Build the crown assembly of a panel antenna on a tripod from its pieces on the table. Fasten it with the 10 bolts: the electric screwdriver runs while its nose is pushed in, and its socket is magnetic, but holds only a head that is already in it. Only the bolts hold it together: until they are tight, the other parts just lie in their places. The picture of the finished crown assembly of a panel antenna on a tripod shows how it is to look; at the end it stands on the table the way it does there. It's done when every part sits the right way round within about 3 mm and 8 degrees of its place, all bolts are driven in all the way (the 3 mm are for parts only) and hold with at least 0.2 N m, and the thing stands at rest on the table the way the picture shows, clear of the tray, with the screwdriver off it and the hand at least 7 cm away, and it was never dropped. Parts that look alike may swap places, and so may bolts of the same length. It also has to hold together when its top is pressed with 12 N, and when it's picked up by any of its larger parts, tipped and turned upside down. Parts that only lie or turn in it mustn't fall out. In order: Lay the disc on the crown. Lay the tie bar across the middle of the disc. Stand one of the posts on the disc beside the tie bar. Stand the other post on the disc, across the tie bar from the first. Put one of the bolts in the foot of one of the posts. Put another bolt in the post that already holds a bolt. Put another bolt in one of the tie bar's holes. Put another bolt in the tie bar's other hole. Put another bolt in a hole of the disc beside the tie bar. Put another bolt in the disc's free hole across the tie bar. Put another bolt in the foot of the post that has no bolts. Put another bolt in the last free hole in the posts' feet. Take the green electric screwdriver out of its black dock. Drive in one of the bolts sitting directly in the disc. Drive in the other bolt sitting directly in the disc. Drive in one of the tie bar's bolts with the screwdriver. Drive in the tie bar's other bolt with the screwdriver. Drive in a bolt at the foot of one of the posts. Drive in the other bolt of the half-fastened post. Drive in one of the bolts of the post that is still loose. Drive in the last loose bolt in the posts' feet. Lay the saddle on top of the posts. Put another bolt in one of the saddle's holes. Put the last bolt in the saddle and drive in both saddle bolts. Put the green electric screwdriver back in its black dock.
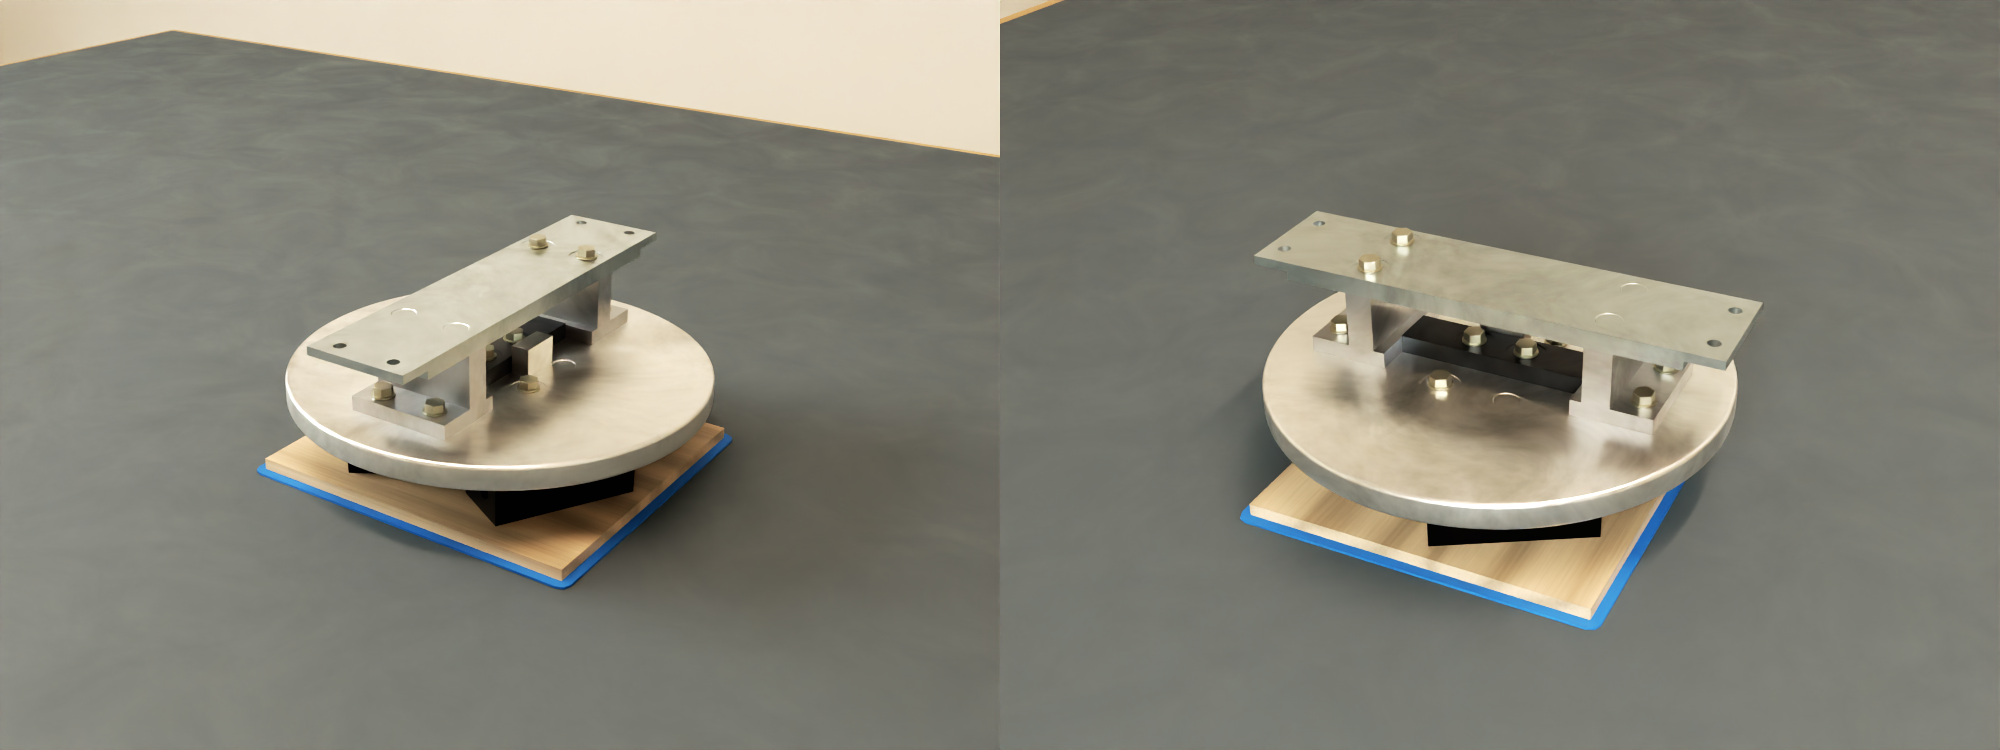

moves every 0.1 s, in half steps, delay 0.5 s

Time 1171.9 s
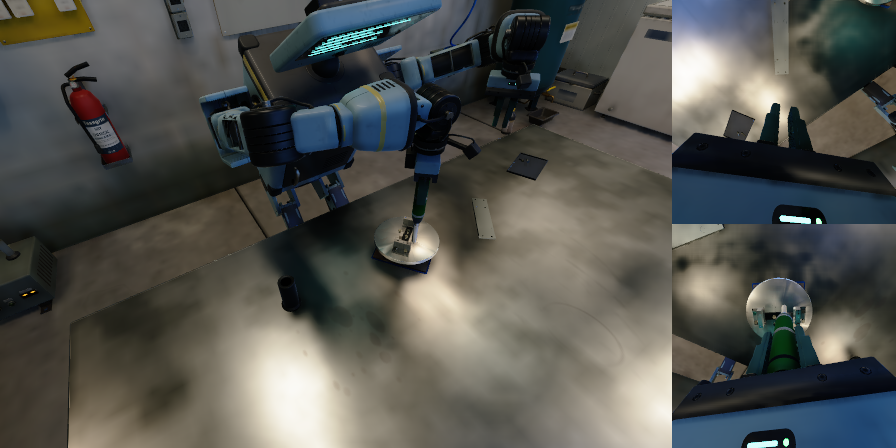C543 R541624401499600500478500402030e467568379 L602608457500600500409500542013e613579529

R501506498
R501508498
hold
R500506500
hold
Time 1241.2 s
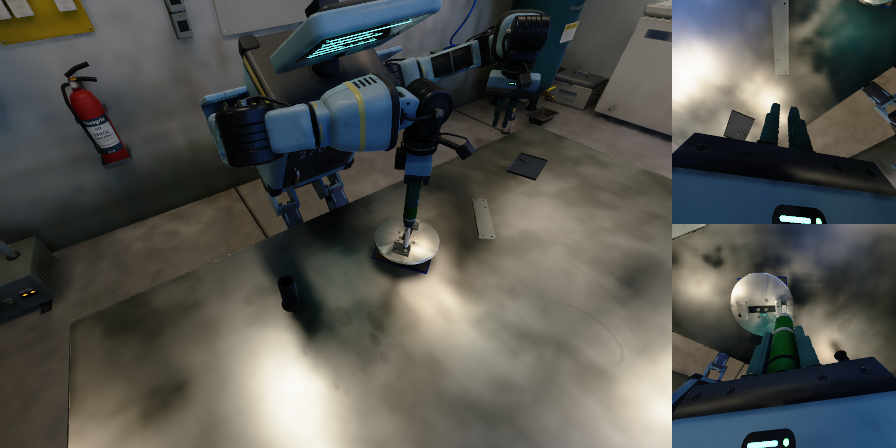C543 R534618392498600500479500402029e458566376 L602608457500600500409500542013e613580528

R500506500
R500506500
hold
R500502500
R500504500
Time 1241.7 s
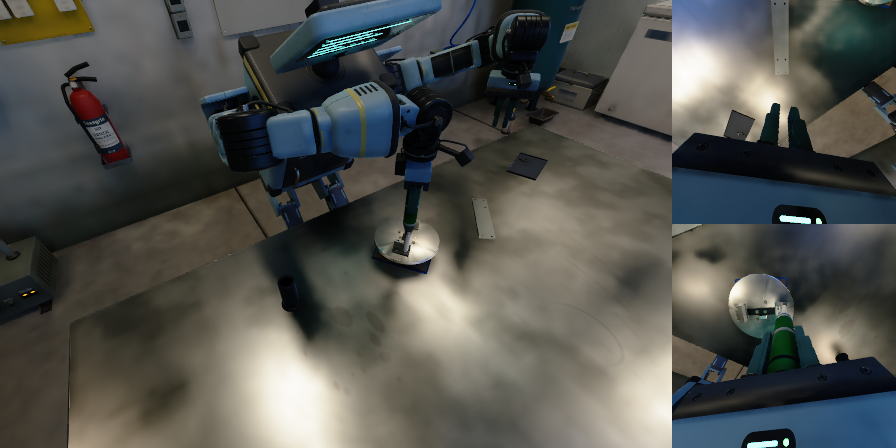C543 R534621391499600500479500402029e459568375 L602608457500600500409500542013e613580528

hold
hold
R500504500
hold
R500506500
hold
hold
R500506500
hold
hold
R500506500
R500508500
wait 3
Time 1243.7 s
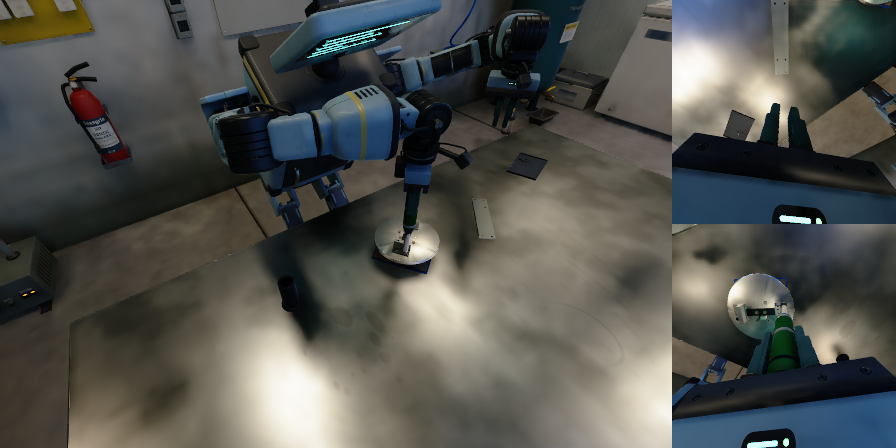C543 R534622391499600500479500402029e459568375 L602608457500600500409500542013e613580529

hold
hold
hold
hold
R500508500
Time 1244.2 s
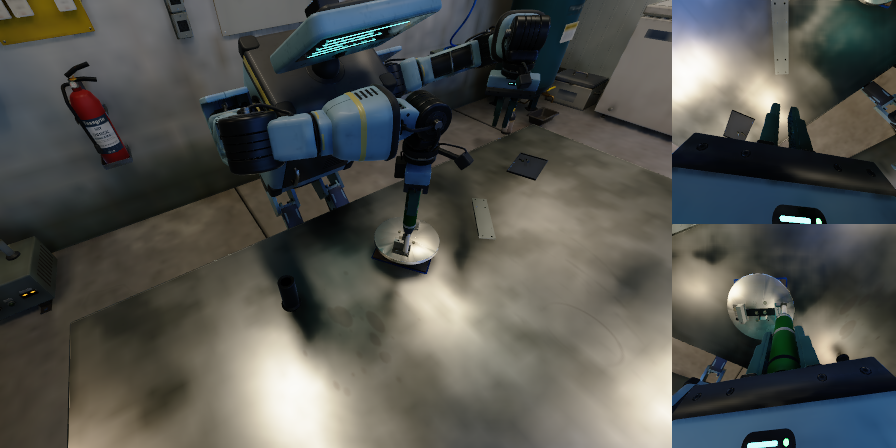C543 R534623391499600500479500402029e459569375 L602608457500600500409500542013e613580529

hold
hold
hold
hold
R500508500
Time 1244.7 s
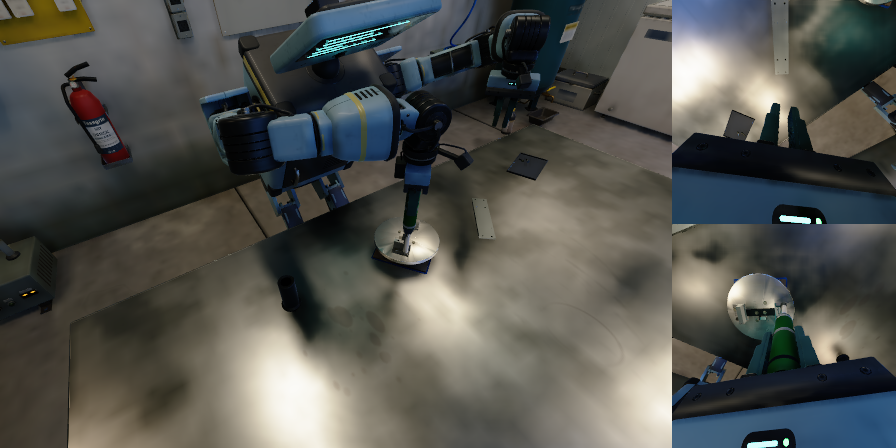C543 R534623391499600500479500402029e459569375 L602608457500600500409500542013e613580529

hold
hold
hold
R501508498
hold
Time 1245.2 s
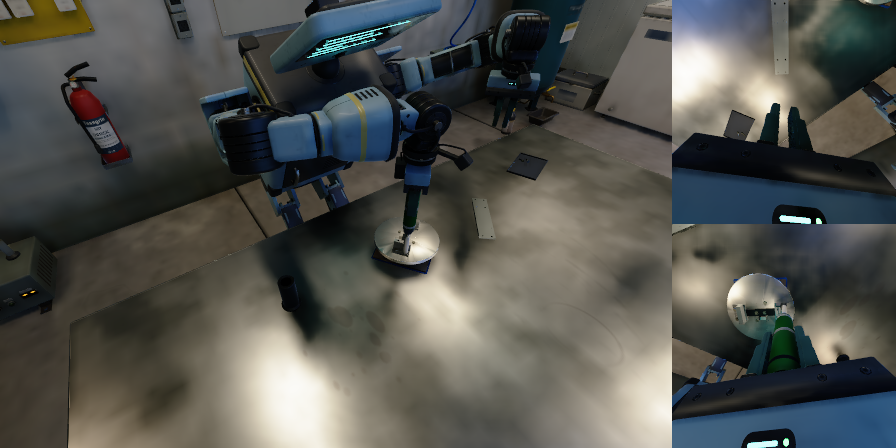C543 R534623391499600500479500402029e459569375 L602608457500600500409500542013e613580529

hold
R500508500
hold
hold
hold
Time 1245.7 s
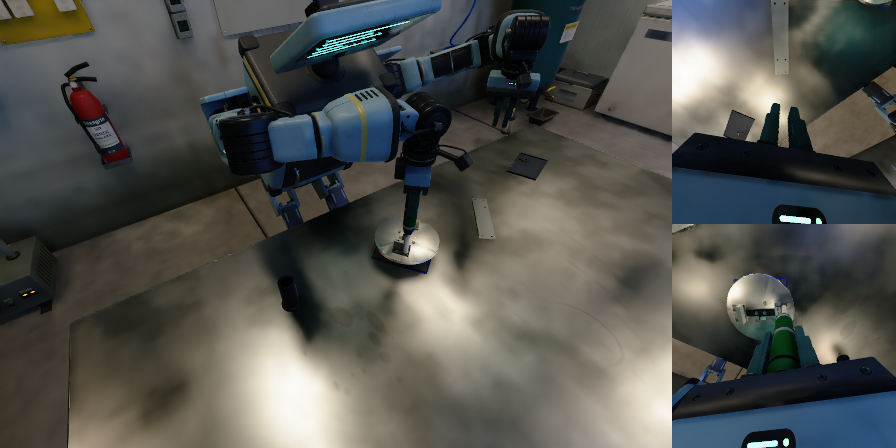C543 R534623391498600500479500402029e459569375 L602608457500600500409500542013e613580529

R500508500
hold
R501508498
R501508498
hold
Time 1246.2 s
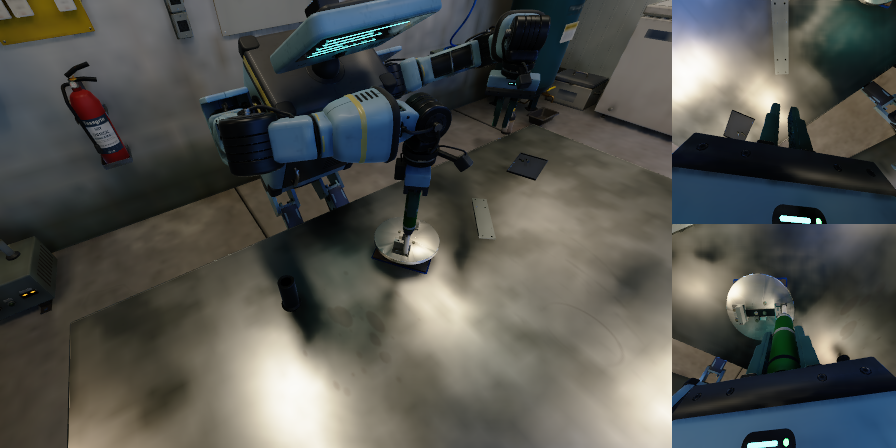C543 R534624391499600500479500402029e459569375 L602608457500600500409500542013e613580529

R500508500
hold
hold
hold
hold
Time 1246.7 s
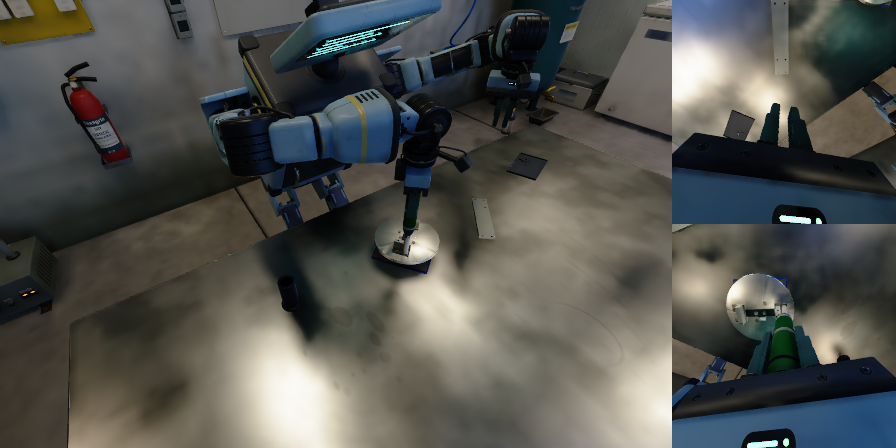C543 R534624391498600501479500402029e459569375 L602608457500600500409500542013e613580529

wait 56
R500502500
R501496498
R501486498
R500474500e500482507
R499456502 Le499492502
R499452504
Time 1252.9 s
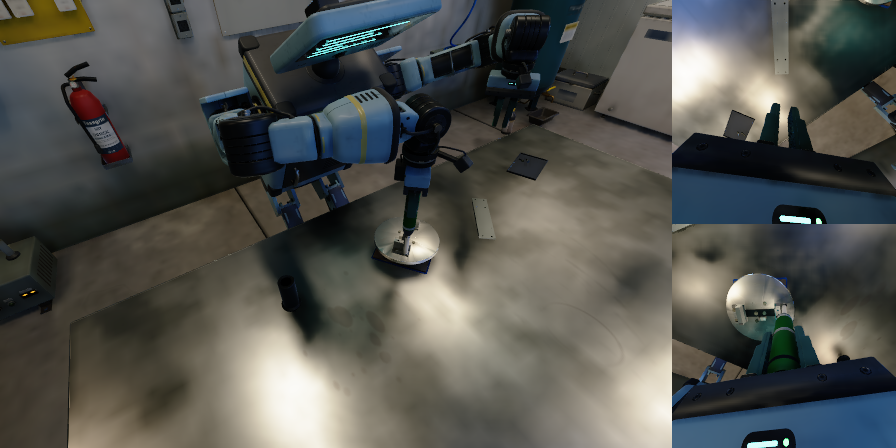C543 R534624391499600500479500402029e459569375 L602608457500600500409500542013e613580529

R506458512
R512468524
R520478540
R525488553
R529496566
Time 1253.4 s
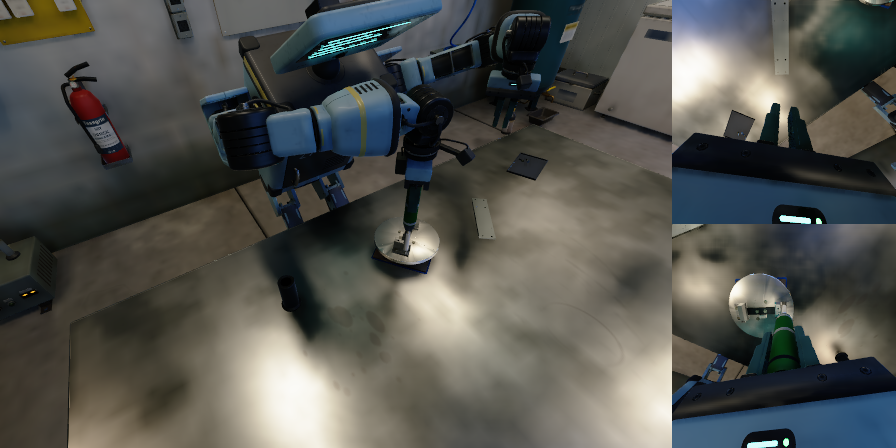C543 R534619391498600500479500402029e459566376 L602608457500600500409500542013e613579529

R531498573
R529502569
R528504560e536494532
R521510545
R513516532
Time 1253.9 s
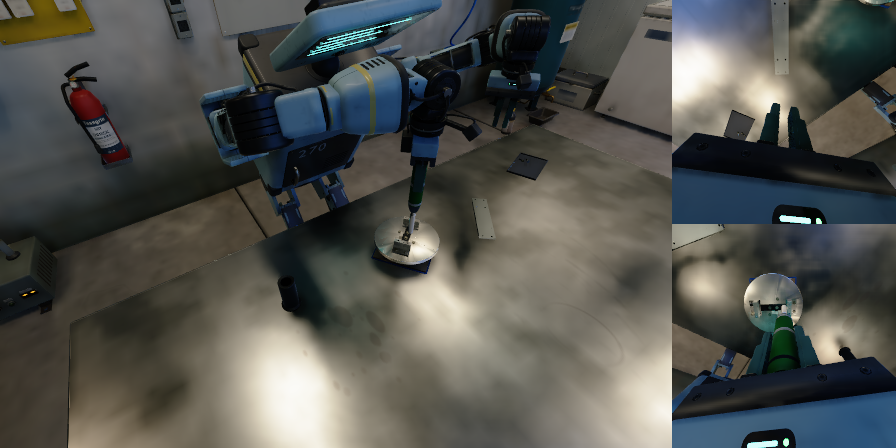C543 R538611400498600500479500402029e464562380 L602608457500600500409500542013e613579529

R507522518
R501526506
R499526502
R500522500
R502514501
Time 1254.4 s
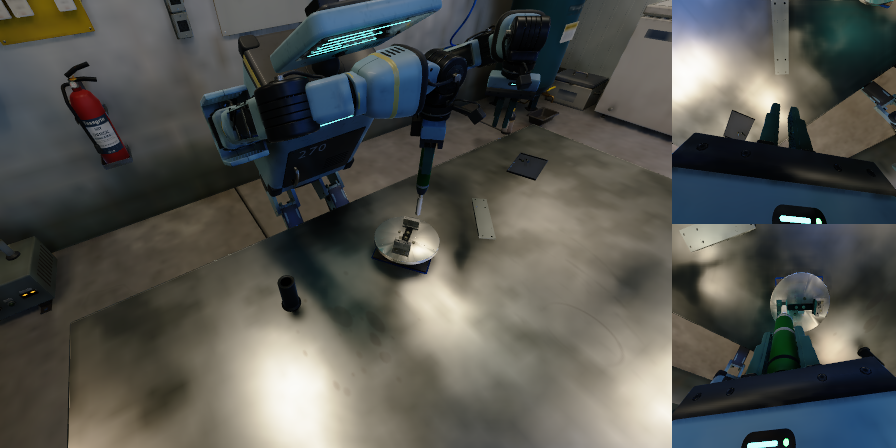C543 R546613416498600500479500402029e474561388 L602608457500600500409500542013e613579529

R500506500
R500504500
R500506500
R500506500
R500506500
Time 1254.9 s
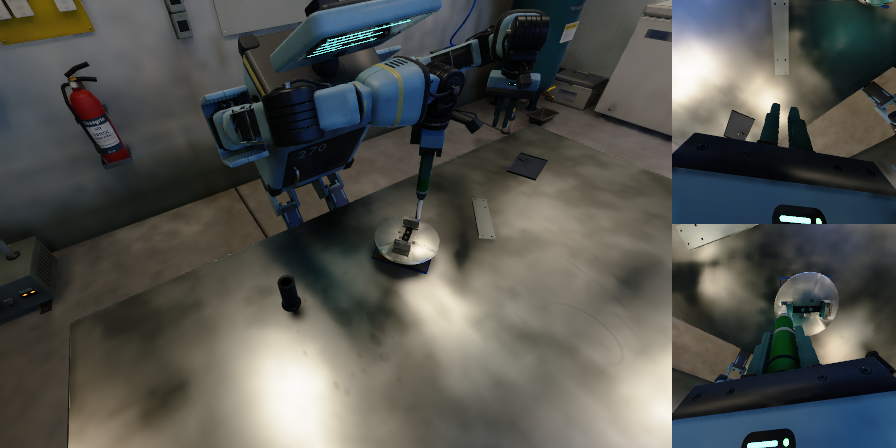C543 R546620419499600500479500402029e476564388 L602608457500600500409500542013e613579529

R500508500
hold
hold
hold
R500506500
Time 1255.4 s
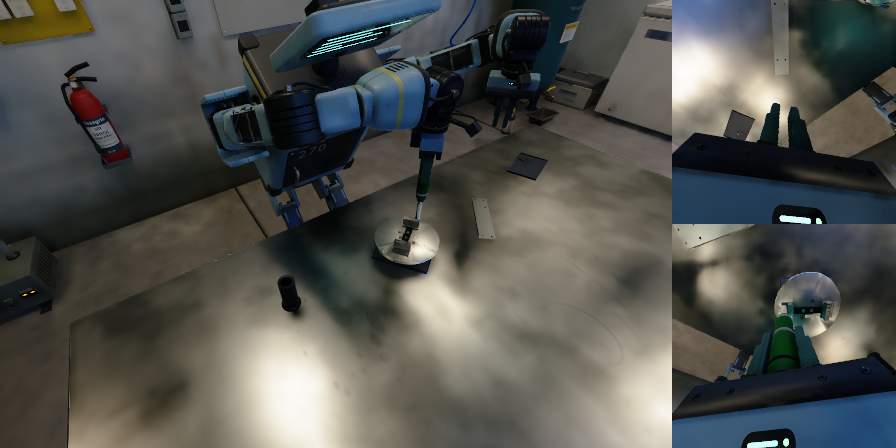C543 R546621419499600500479500402029e476565387 L602608457500600500409500542013e613579529

hold
R500508500
hold
Re500498500
R501508498
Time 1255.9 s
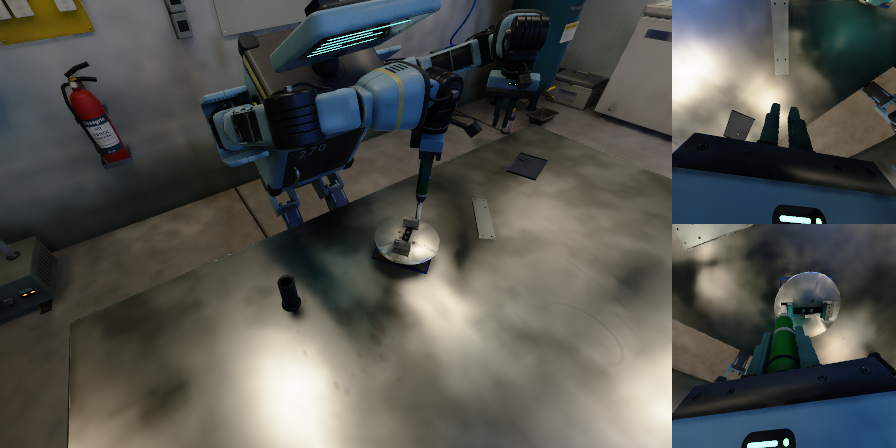C543 R546621419499600500479500402029e476565387 L602608457500600500409500542013e613579529

hold
hold
R502506501
hold
R500506500
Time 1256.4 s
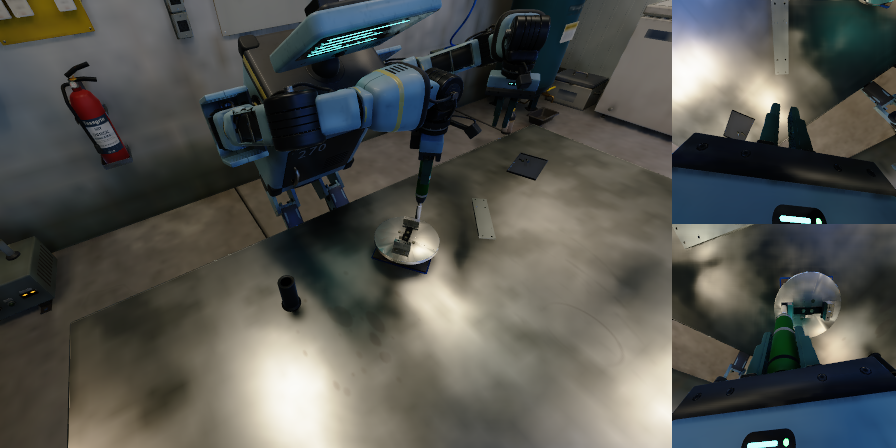C543 R546622419498600500479500402029e476565387 L602608457500600500409500542013e613579529

hold
hold
R498506499
hold
R500506500
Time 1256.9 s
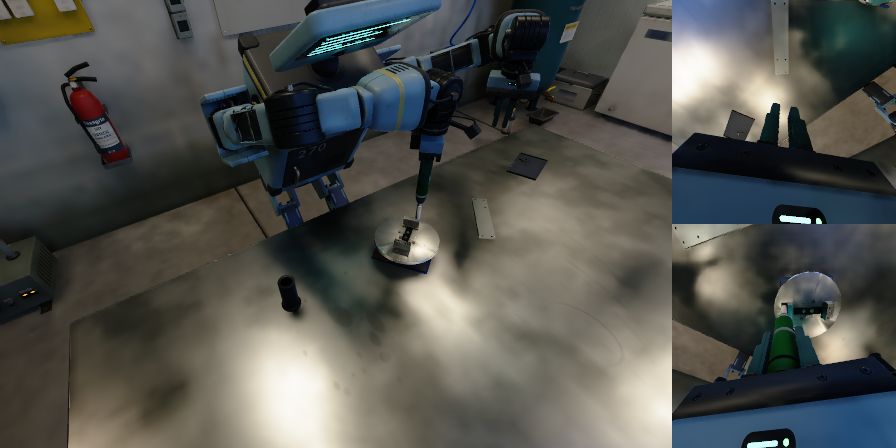C543 R546622419498600500479500402029e476565388 L602608457500600500409500542013e613579529

R500508500
hold
hold
hold
hold
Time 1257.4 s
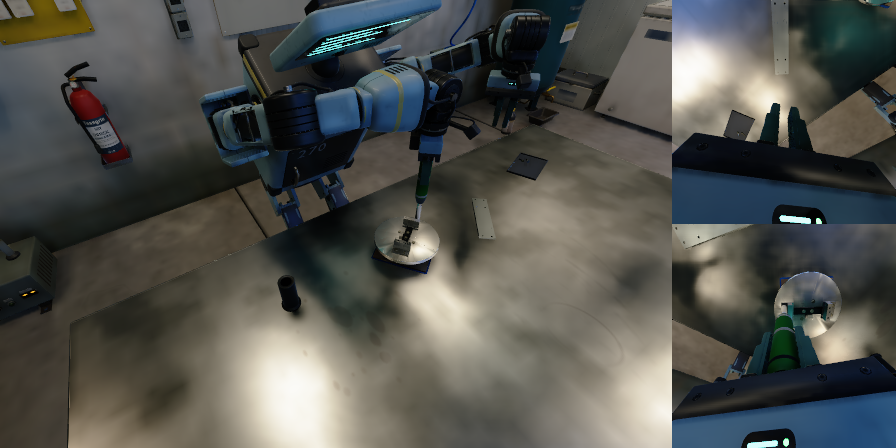C543 R546623419499600500479500402029e476565387 L602608457500600500409500542013e613579529

hold
hold
R500506500
hold
R500506500
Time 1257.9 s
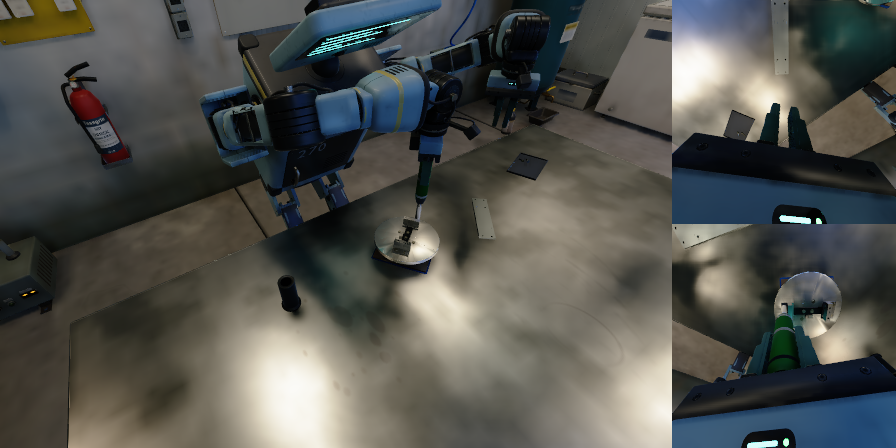C543 R546623419499600500479500402029e476566387 L602608457500600500409500542013e613579529

hold
R500506500
R500508500
hold
hold
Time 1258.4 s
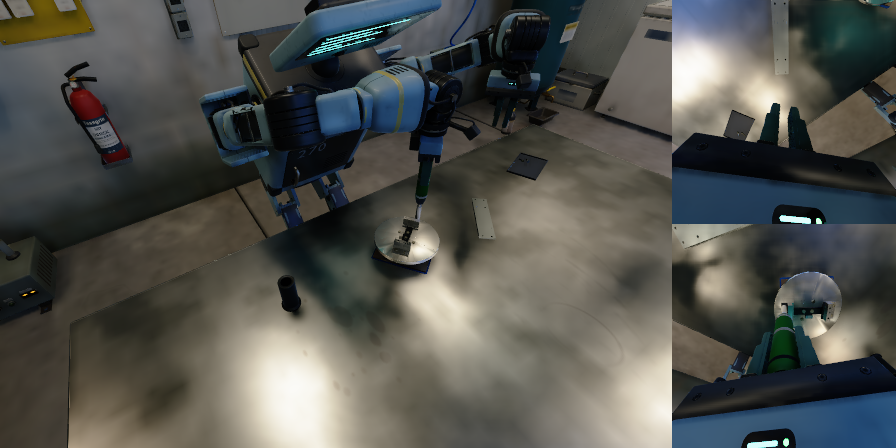C543 R546623419499600500479500402029e476566387 L602608457500600500409500542013e613579529

hold
R500508500
hold
hold
hold
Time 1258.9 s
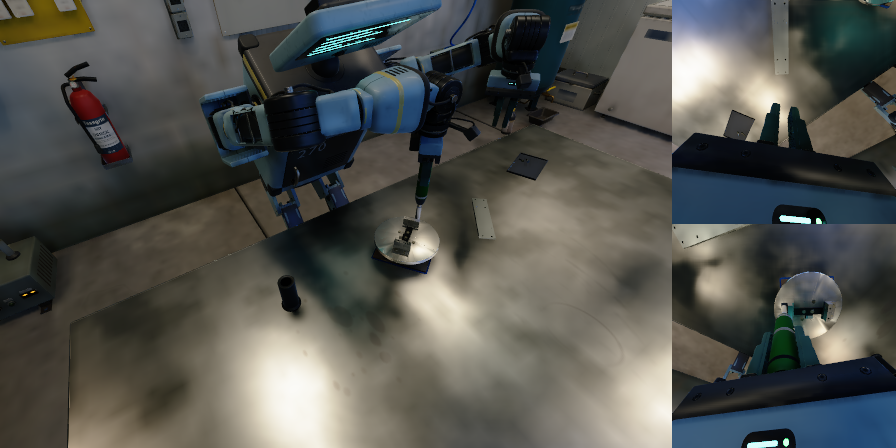C543 R546623419499600500479500402029e476566387 L602608457500600500409500542013e613579529

hold
hold
hold
R500506500
R500508500
